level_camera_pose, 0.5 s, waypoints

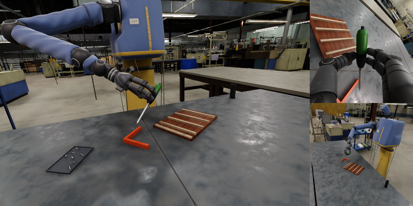R -27 178 638, 85 51 -16, 17 -54 -82, 23, tips 0 -23 176, 15 22 177, -15 22 177. Base. Camera 374, -2 31 95, 100 6 0
R493545409585551484517446418023t500500500i500500500m500500500 B500500500

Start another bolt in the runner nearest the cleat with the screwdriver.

R516537406597515480483481403008t500524490i500479492m500482493
